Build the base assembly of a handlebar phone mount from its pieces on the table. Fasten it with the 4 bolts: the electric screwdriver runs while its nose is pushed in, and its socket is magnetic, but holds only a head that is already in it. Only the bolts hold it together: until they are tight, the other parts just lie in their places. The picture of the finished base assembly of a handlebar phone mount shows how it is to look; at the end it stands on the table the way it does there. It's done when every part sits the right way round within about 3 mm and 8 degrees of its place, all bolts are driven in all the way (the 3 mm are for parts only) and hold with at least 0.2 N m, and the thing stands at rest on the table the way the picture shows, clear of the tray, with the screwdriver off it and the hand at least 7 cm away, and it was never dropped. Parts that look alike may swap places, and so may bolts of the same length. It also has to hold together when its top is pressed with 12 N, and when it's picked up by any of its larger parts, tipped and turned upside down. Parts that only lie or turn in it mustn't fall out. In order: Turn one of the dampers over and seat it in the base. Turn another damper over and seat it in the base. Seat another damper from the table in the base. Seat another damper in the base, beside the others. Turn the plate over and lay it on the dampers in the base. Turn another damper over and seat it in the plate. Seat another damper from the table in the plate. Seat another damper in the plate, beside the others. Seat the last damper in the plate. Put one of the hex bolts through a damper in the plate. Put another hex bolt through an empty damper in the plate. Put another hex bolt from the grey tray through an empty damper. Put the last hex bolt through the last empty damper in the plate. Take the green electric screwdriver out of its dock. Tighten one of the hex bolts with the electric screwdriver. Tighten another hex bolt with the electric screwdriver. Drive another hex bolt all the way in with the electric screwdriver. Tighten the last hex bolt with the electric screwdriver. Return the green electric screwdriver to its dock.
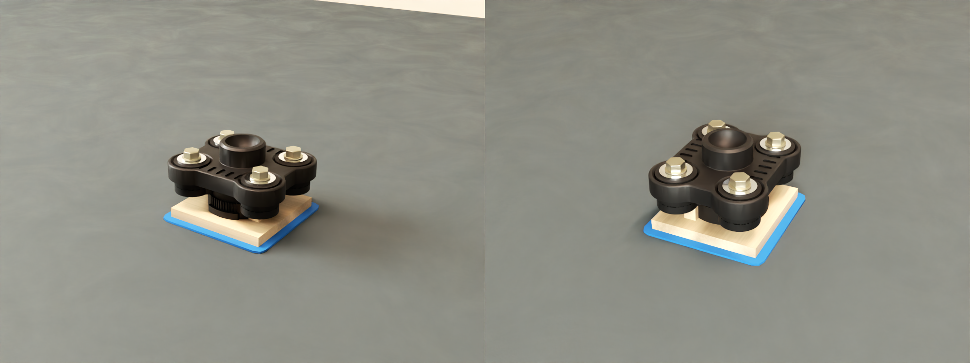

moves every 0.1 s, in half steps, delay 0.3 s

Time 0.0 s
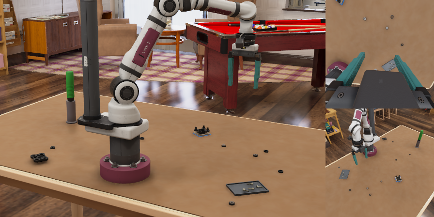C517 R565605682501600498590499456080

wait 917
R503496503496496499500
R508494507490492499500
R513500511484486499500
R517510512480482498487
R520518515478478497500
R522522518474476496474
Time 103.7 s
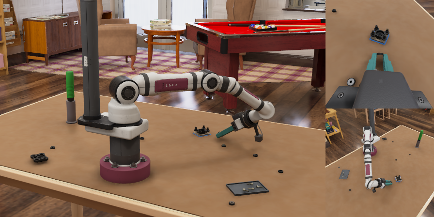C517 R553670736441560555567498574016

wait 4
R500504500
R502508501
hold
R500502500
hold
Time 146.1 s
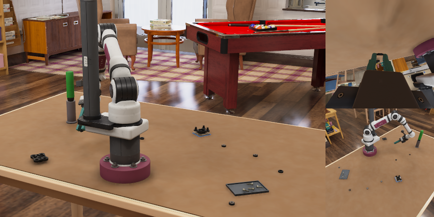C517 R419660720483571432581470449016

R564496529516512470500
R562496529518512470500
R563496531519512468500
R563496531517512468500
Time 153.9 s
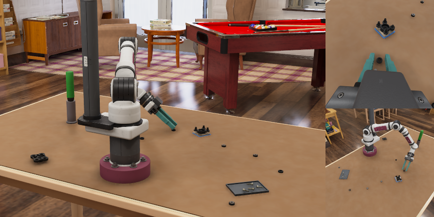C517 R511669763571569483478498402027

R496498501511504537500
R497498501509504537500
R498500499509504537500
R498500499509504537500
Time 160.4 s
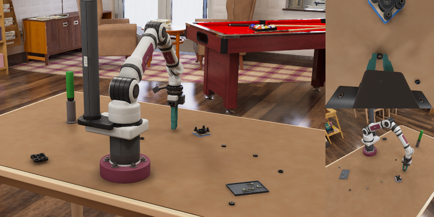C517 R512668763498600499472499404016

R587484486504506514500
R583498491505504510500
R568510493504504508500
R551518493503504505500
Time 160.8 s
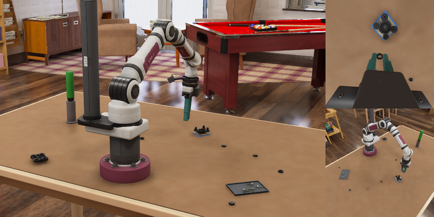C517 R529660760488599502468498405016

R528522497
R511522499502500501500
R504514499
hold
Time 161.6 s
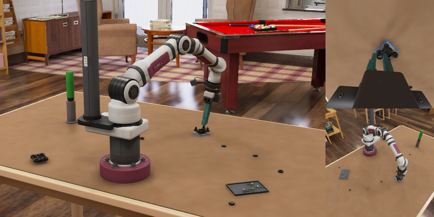C517 R543665759482598505466498406016

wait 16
R497504501
R497508503
R499512502
R500514500
R500512500
R500510500
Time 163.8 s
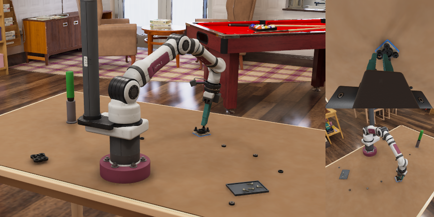C517 R542666759482598505466498406016

R502508501
hold
R502506501
R500504500
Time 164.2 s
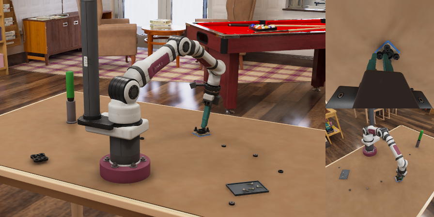C517 R542668759482598505466498406016

R499502502499500496500
hold
R497504501498500493500
R497504501496500486500
R496504501495500484500
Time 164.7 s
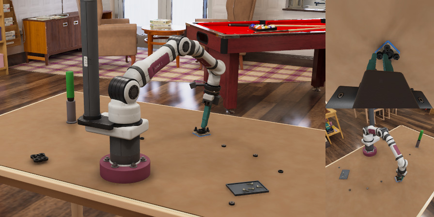C517 R542668759483598505466498406016

R497506501494500485500
R497508501496500488500
R500508500498500493500
R500508500499500497500
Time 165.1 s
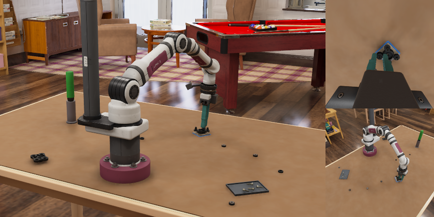C517 R542668759492600502465499406016

R502508501
R502506501
R501506498
R501504498
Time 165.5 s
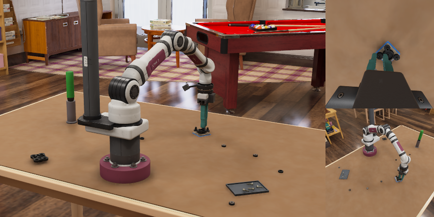C517 R542668759499600499465499406016

R500504500
hold
hold
hold
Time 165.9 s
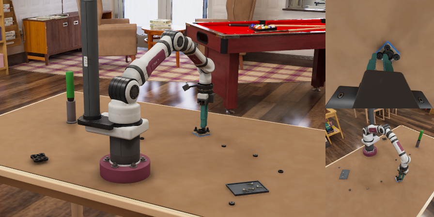C517 R542668759499600499465499406016

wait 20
R500504500496500501500
R499504502487500502500
R499502502484500503500
R499502502487500502500
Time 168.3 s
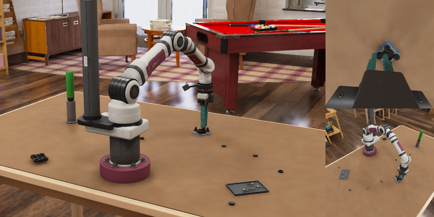C517 R542668759499600499465498406016

R498504499493498502500
R499502497
R499502497504500499500
R499502496509500499500
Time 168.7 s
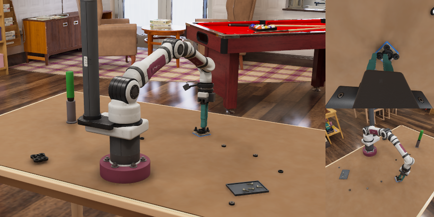C517 R542668759497599488465487407016

R499502497513496498500
R499502497515488499500
R499504497511498499500
R498508499502518501500
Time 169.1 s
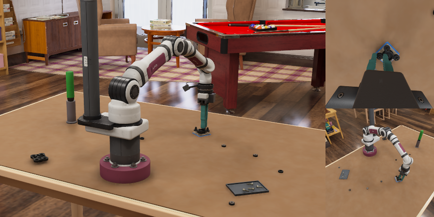C517 R542669759498600493466493406016

R497510501499514502500
R499508504500488500500
hold
R497506501500500500500
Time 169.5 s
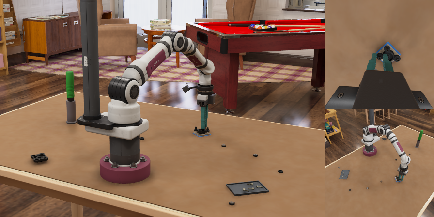C517 R542669759499600499463499407016

R497504501502508501500
hold
R497502501
hold
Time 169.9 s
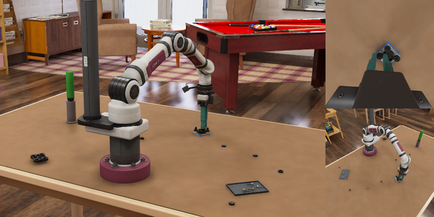C517 R542669759499600499467499406016

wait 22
R498502499500500500515
R498500499500500500507
hold
hold
hold
hold
hold
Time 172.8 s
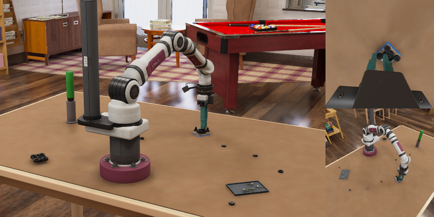C517 R542669759500600499465499406016

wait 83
R500498500
R500484500
R496466501
R475454505500498500500
R451448507499496502504
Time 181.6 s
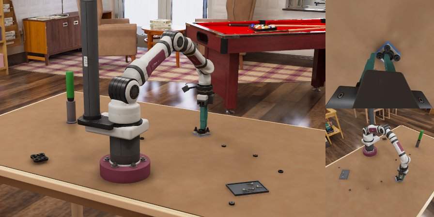C517 R542668759499600499465499406023

R427454510499496502500
R408466512499494502500
R398478511499492502500
R394486509497492501500
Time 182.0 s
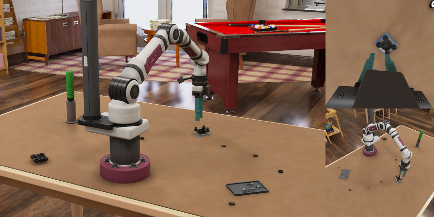C517 R532657760499600500467499405027

R393494511497492501500
R394498514499492502500
R395502512499494502500
R394506509499494502500
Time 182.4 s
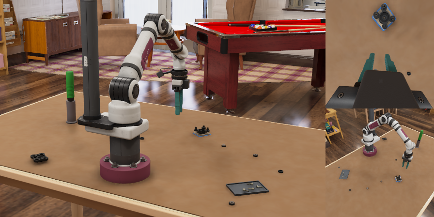C517 R510654763500600499473499404027

R392508509499492502500
R394508509501492503500
R394510509501492503500
R396512510499492502500
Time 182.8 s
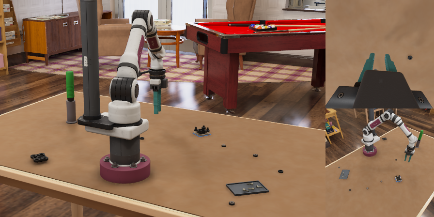C517 R490655765500600499477499403027

R396520510499492502500
R398528511499494504500
R405534509501494504500
R417538509501494503500
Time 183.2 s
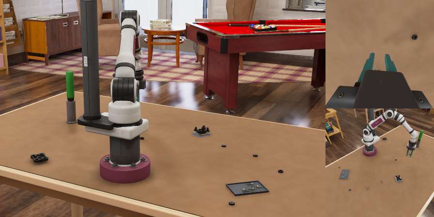C517 R465658767500600499484499401027

R436540509
R453538508501496503500
R473532506
R486526504
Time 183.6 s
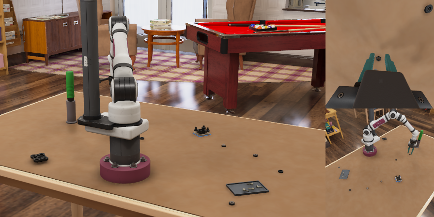C517 R448665769500600498488498401027

hold
hold
R500500500
hold
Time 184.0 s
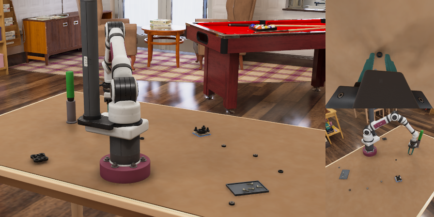C517 R444671770499600498489498401027

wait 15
R500502500
R500508500
R500514500
R500514500
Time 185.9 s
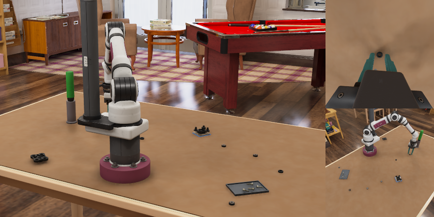C517 R444671770499600499489499401027

R500510500
R500506500
hold
hold
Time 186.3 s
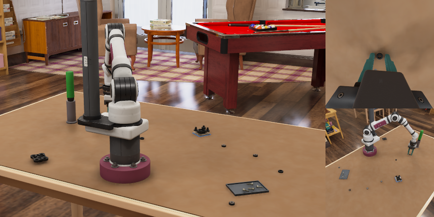C517 R444673770499600499489499401027

hold
hold
hold
hold
R500500500500500500473
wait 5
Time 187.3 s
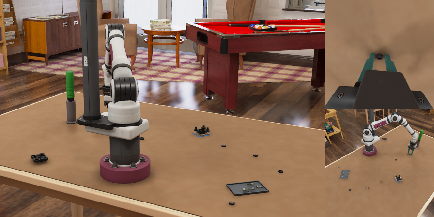C517 R444674770499600499489499401023

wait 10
R500498500
R502486501
R506470500
R525456495500502500500
R543446491499506502500
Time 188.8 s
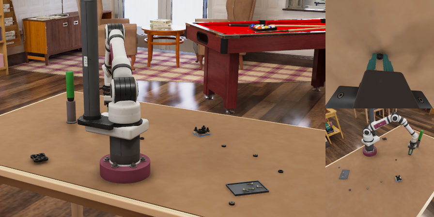C517 R444673770499600499489499401016

R563448487499508504500
R583456485499508502500
R594466484499508502500
R597474481499508504500
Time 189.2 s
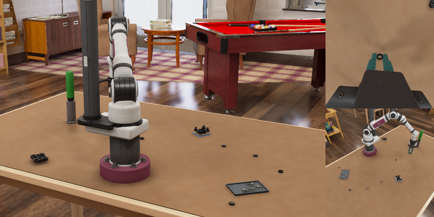C517 R453662769497600500486499401016

R599480482499510504500
R596482483501510503500
R597484481501510503500
R596486483501510503500
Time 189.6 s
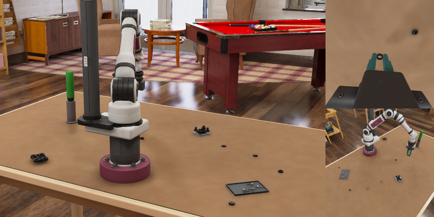C517 R471656765493600501480499402016

R598492484499510502500
R600494482499510502500
R600498482501510503500
R599502482501510503500
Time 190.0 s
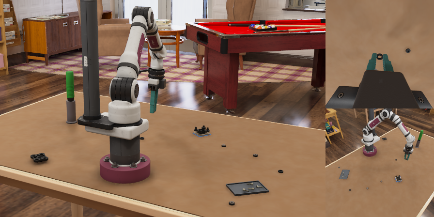C517 R491653762490599502473500404016

R598504484501510503500
R597506486501510503500
R600514484501510504500
R600520484501510503500
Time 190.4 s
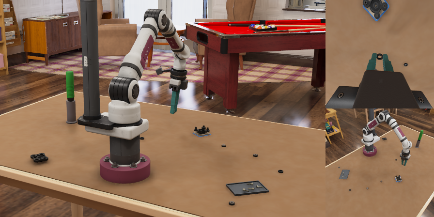C517 R513652758487599504466499406016

R590526487501508503500
R579530490501508503500
R559534492502506501500
R542536493503504499500
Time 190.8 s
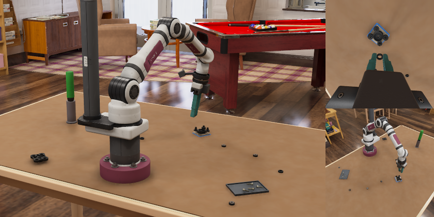C517 R534656754484599506459499409016

R525532495
R511526499500502500500
R504514501
hold
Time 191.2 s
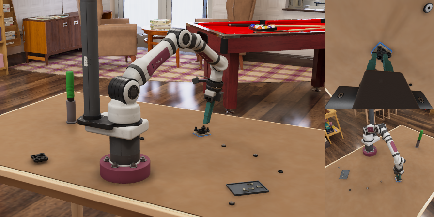C517 R545663753483598507456499410016

R500502500
hold
hold
hold
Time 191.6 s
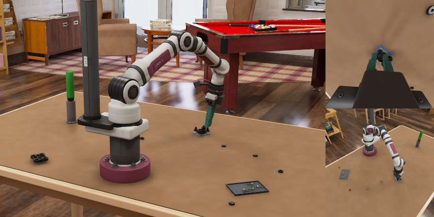C517 R546665753483598507456499410016

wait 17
R501504498
R501508498
R501512498
R502514501
R502514501
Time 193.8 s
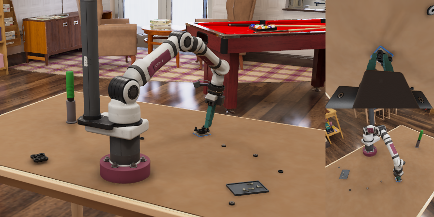C517 R546666752483598507456499410016

R500512500
R501510498
hold
hold
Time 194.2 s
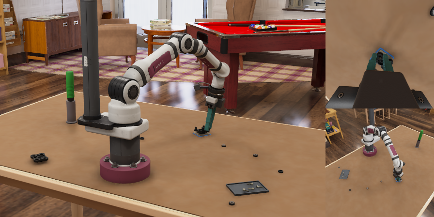C517 R546669753483598507456499410016

hold
R500504500499500497500
R498504499497500495500
R498504499497500491500
R497504501496500486500
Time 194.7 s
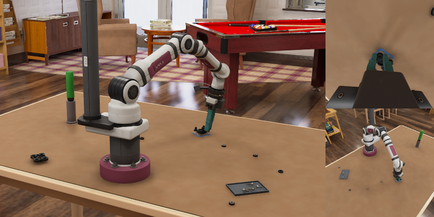C517 R546669753483598507456499410016

R497504501495500484500
R497506501493500483500
R498506499496498486500
R498508499499498491500
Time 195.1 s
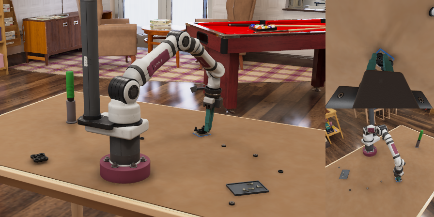C517 R546669753492600505455500411016

R500510500
R502508501
R503508499500500500500
R501506498
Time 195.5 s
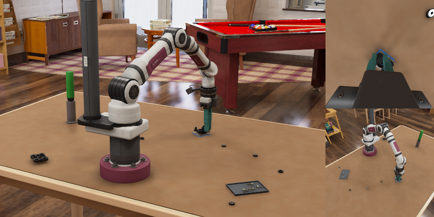C517 R546669753501600501456502410016

R501504498
R500504500
hold
hold
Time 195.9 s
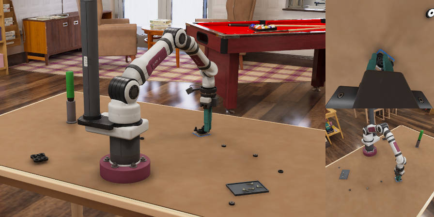C517 R546669753501600502456502410016

hold
hold
hold
hold
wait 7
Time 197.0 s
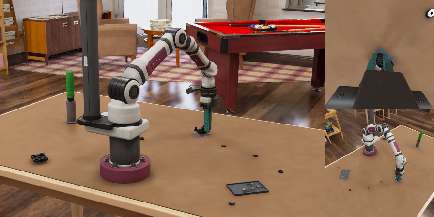C517 R546669753501600501456502410016

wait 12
R500502500
R500500500500500500515
R500500500500500500506
hold
hold
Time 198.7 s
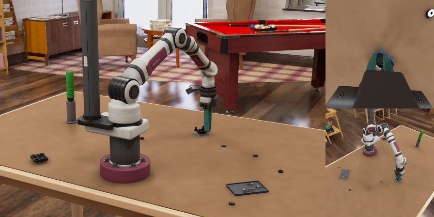C517 R546669753501600501456502410016

hold
hold
hold
hold
hold
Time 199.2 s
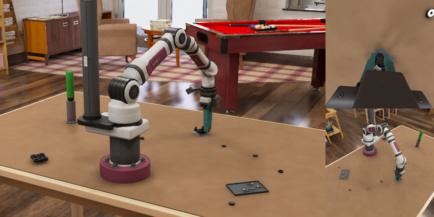C517 R546669753501600501456501410023

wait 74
R501486498
R501468496
R511454478500504500500
R523448455500508500505
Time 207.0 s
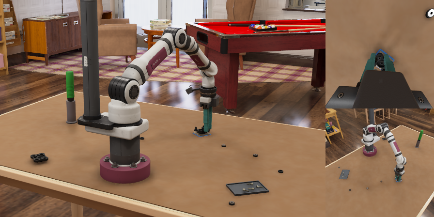C517 R546669753501600501456501410022

R536452434500510500500
R546464418497512501500
R551476409497514501500
R553486408497514501500
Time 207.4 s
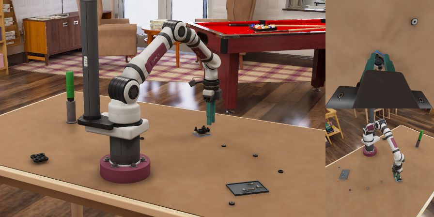C517 R549659746501600502453502412022

R555492409497514501500
R555494411497516501500
R553498408497516501500
R552500405497514501500
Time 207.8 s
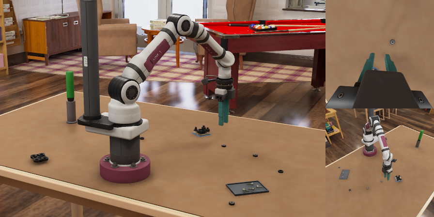C517 R561654727500600502444502417027

R554502406496514499500
R556508407496516499500
R554512406497516501500
R551512407497514501500
